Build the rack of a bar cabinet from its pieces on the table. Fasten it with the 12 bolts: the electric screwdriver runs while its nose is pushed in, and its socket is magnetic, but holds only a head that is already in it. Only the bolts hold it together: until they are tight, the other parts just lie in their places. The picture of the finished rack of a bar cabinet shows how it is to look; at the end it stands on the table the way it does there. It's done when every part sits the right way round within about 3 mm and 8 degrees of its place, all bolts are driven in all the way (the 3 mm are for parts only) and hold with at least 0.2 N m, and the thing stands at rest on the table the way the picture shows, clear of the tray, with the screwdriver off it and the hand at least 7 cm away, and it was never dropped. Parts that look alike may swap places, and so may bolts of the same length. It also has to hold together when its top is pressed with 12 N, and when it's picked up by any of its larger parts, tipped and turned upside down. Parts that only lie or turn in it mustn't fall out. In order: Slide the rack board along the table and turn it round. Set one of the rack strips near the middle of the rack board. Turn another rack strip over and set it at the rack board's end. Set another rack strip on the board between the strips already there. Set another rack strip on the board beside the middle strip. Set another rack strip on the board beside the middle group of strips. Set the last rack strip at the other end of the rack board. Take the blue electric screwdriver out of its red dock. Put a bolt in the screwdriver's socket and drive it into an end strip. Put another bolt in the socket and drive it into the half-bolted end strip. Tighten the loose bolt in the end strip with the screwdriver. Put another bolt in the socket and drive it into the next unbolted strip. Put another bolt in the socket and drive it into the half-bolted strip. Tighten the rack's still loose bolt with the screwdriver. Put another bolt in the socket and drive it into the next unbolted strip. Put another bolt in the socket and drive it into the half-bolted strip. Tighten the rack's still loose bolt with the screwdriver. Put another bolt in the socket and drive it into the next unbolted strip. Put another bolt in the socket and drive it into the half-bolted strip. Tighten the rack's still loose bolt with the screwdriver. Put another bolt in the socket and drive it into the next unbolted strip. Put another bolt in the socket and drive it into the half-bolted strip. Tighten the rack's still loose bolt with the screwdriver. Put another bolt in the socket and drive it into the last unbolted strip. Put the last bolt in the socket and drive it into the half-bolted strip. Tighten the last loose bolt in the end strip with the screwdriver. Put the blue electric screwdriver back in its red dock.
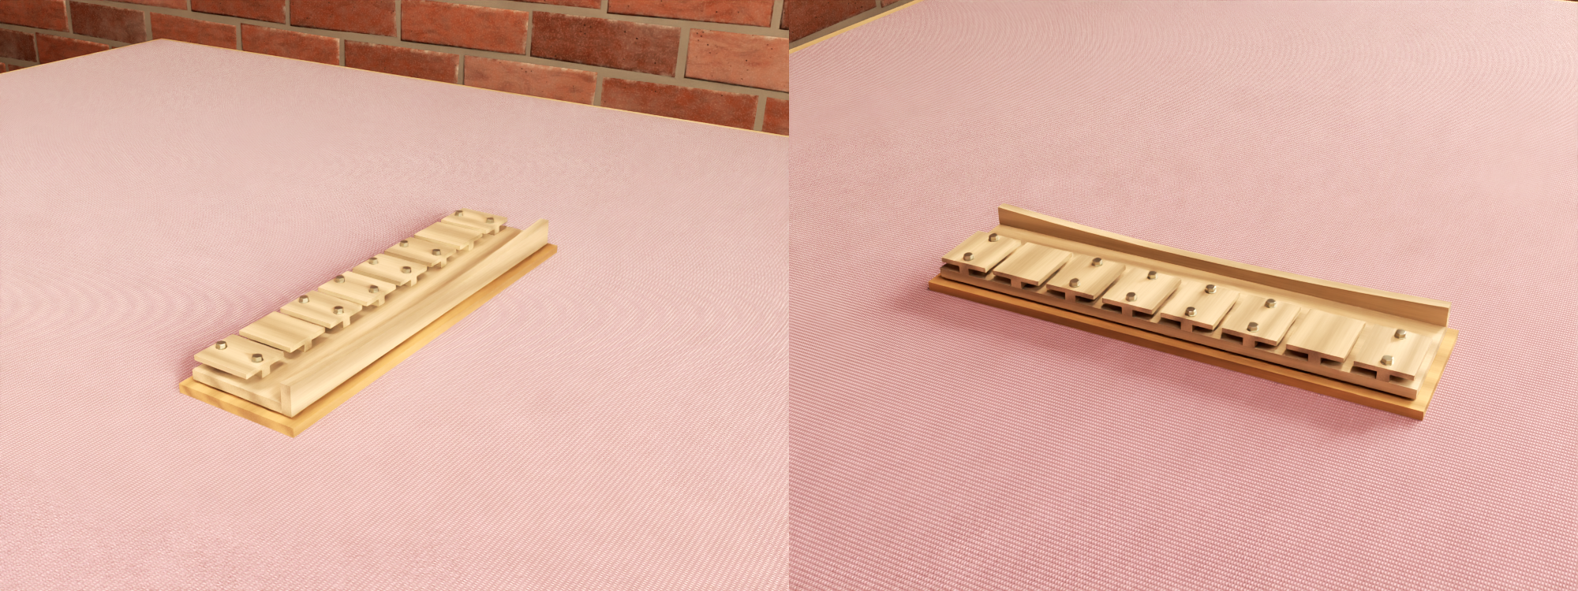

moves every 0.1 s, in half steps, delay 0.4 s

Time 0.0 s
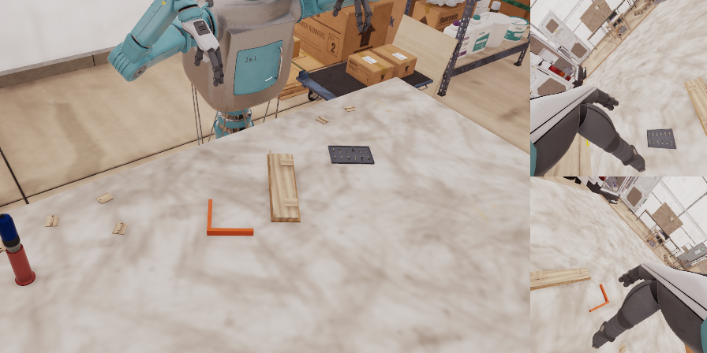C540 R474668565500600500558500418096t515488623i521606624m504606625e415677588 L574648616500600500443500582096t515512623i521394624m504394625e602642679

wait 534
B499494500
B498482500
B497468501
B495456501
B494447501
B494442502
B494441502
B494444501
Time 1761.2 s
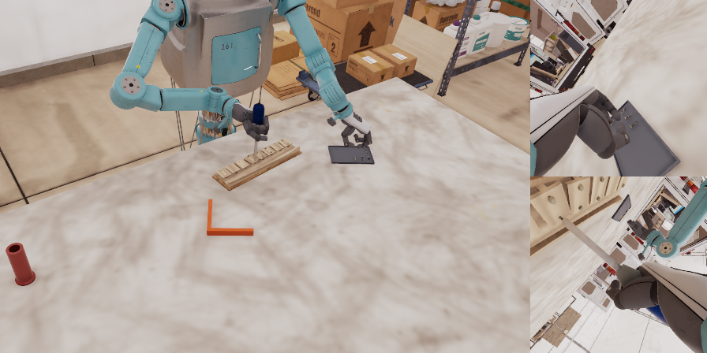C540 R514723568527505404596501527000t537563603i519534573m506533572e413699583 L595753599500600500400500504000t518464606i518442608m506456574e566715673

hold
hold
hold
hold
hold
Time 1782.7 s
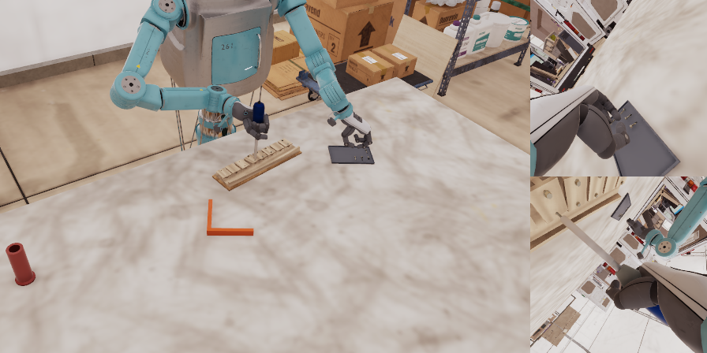C540 R514722568527504404596501527000t537563603i519534573m506533572e413698583 L595753599500600500400500504000t518464606i518442608m506456574e567715673

hold
Rm499511485
hold
hold
Rm500511485
hold
hold
hold
hold
hold
hold
hold
hold
hold
hold
hold
Rm501511485
hold
hold
Rm500511485
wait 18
Rm499511485
hold
hold
Rm500511485
hold
hold
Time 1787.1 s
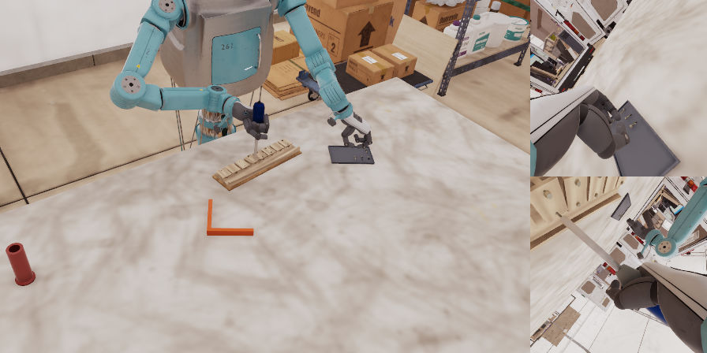C540 R514722568527504404596501527000t537563603i519534573m505533572e413698583 L595753599500600500400500504000t518464606i518442608m506456574e567715673

hold
hold
hold
hold
hold
hold
hold
hold
hold
hold
Rm501511485
hold
hold
hold
hold
Rm500511485
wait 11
Rm499511485
hold
hold
hold
hold
hold
hold
Rm500511485
hold
hold
hold
hold
Rm501511486
hold
hold
Rm500511485
hold
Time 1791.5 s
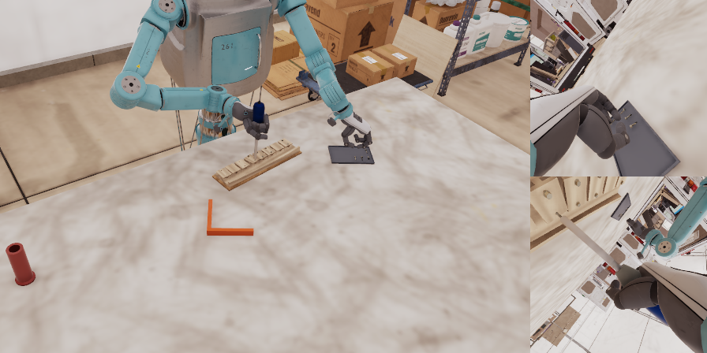C540 R514722568527504404596501527000t537563603i519534573m505533572e413698583 L595753599500600500400500504000t518464606i518442608m506456574e567715673

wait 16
Rm499511485
hold
hold
Ri503512482
hold
Rm500511485
hold
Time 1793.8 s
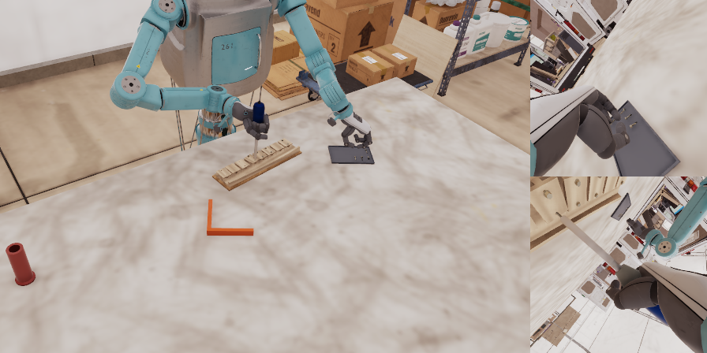C540 R514722568527504404596501527000t537563603i519534573m505533572e413698583 L595753599500600500400500504000t518464606i518442608m506456574e567715673

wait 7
Rm501511484
hold
hold
Ri502512483
hold
Rm500511485
hold
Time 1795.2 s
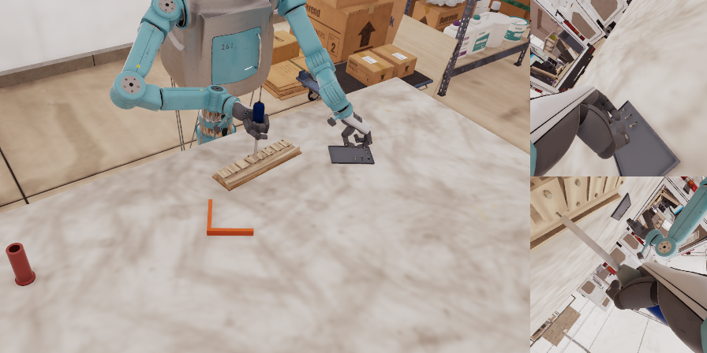C540 R514722568527504404596501527000t537563603i520534573m506533572e413698583 L595753599500600500400500504000t518464606i518442608m506456574e567715673

hold
hold
hold
hold
hold
Rm499511485
hold
hold
hold
hold
Rm500511485
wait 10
Rm501511485
hold
hold
hold
Rm500511485
hold
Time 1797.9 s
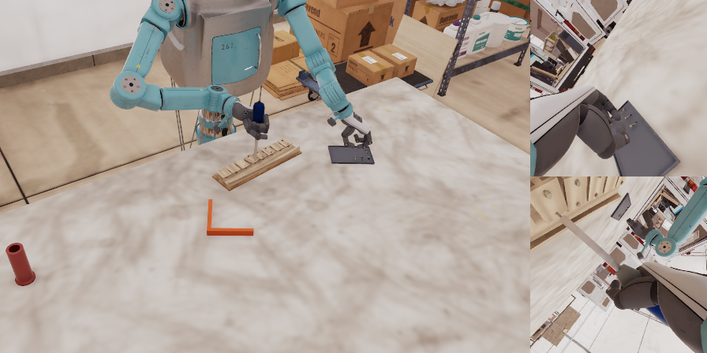C540 R514722568527504404596501527000t537563603i519534573m505533572e413698583 L595753599500600500400500504000t518464606i518442608m506456574e567715673

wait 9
Rm499511485
hold
hold
hold
Rm500511485
hold
hold
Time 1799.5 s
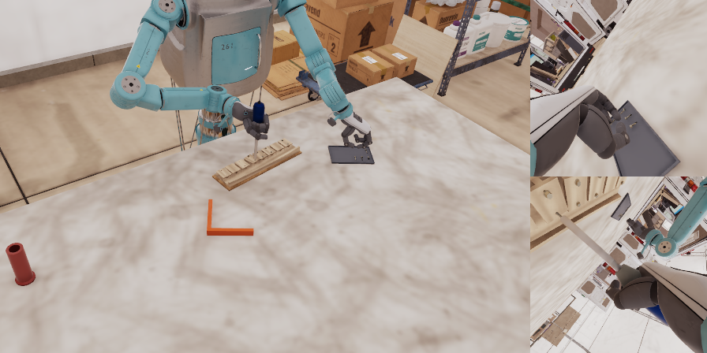C540 R514722568527504404596501527000t537563603i519534573m505533572e413698583 L595753599500600500400500504000t518464606i518442608m506456574e567715673

hold
R498500499
hold
R497500496
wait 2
R498498499
R497500498
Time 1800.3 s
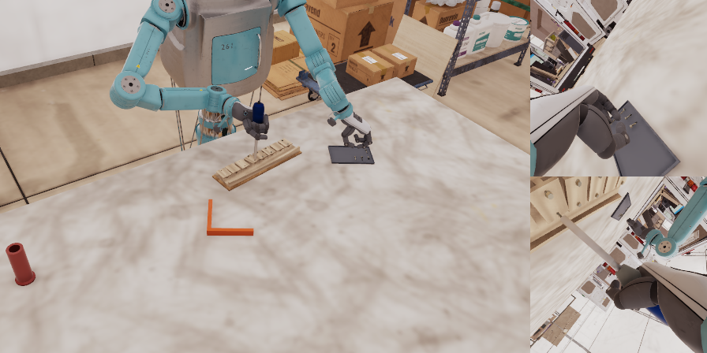C540 R514722568527504404596501527000t537563603i519534573m505533572e413698583 L595753599500600500400500504000t518464606i518442608m506456574e567715673

hold
R498500499
hold
Rm501511485
R500500500
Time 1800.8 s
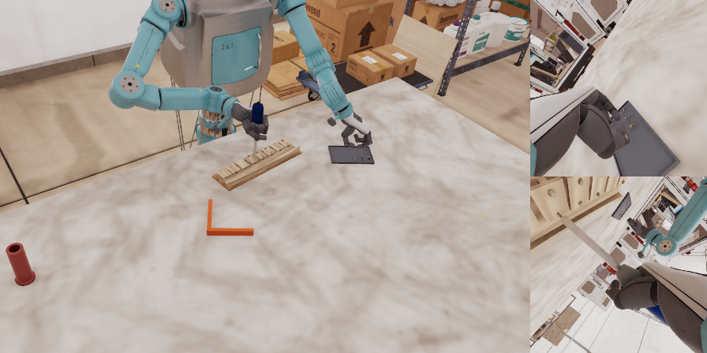C540 R513722567527504404596501527000t537563603i519534573m505533572e412698583 L595753599500600500400500504000t518464606i518442608m506456574e567715673

R500502500
R500502500
R500502500m500511485
R500504500
hold
R499506502
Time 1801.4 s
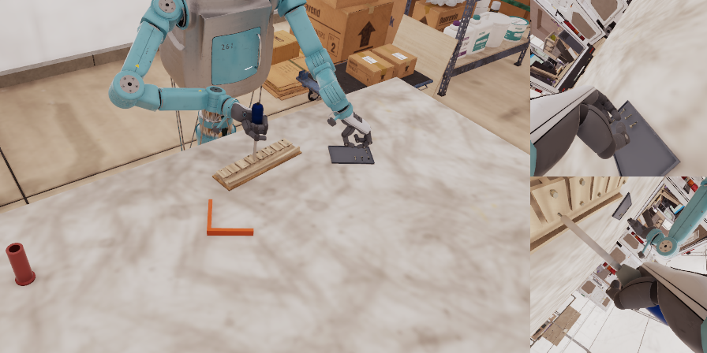C540 R513722567527504404596501527000t537563603i520534573m506533572e412698583 L595753599500600500400500504000t518464606i518442608m506456574e567715673

R500508500
R500508500
R500508500
R499508502m500511485
R499510502
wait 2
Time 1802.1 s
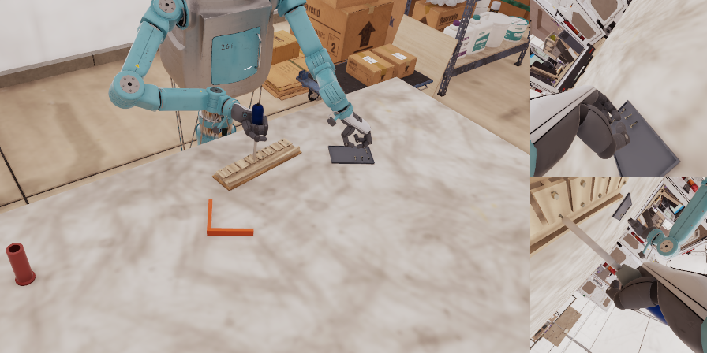C540 R513723567527505404596501527000t537563603i519534573m506533572e412698583 L595753599500600500400500504000t518464606i518442608m506456574e566715673

hold
R500508500
hold
hold
hold
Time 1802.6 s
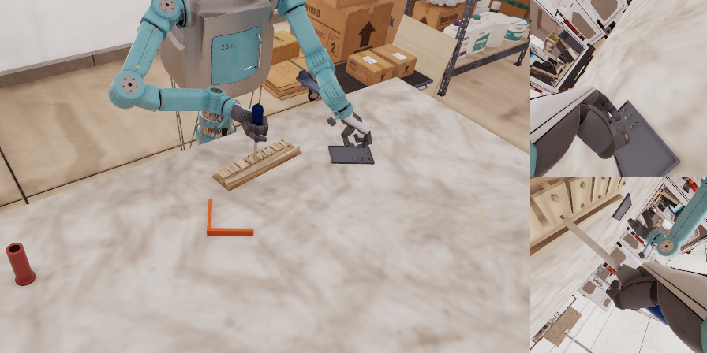C540 R513723567527505404596500527000t537563603i519534573m506533572e412698583 L595753599500600500400500504000t518464606i518442608m506456574e566715673

R497508501
hold
hold
hold
R499506502
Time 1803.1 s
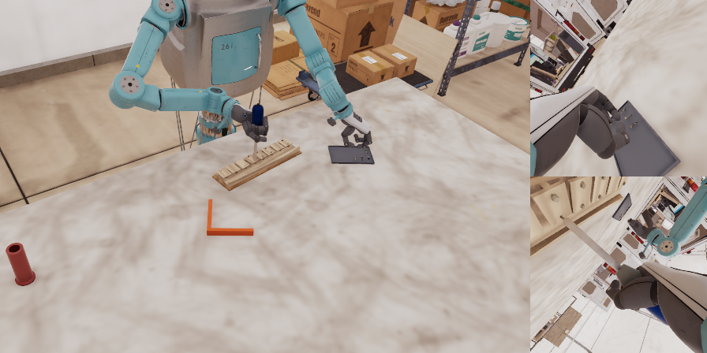C540 R514723567527505404596500527000t537563603i519534573m506533572e412698583 L595753599500600500400500504000t518464606i518442608m506456574e566715673

R499504502
R499502502m499511486
R500502500i502512483
Re505498498
hold
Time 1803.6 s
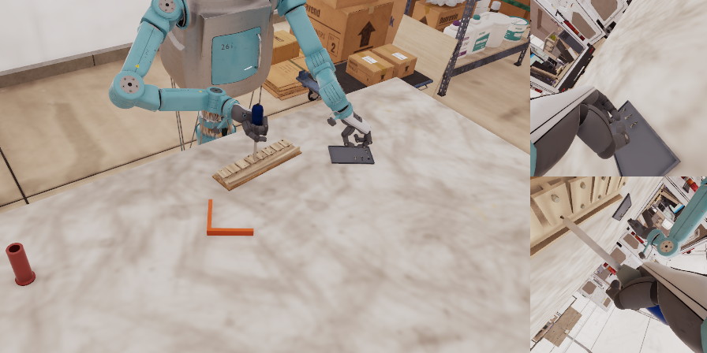C540 R513723567527505404596500527000t537563603i519534573m506533572e412698583 L595753599500600500400500504000t518464606i518442608m506456574e567715673

Rm500511485
hold
hold
hold
Rm501511485
